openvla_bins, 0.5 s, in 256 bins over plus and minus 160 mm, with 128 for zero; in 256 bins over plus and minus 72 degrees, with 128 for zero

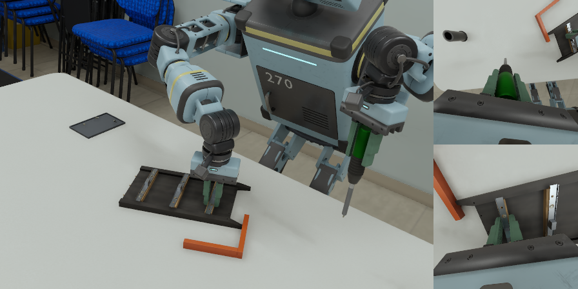R -12 138 1115, -9 86 51, -98 -17 12, 15. L 277 20 871, -9 87 49, -52 -46 72, 31. Base. Camera 1461, 8 -86 -50

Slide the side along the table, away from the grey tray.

128 128 128 128 128 128 0 128 128 128 128 128 128 0 128 128 128
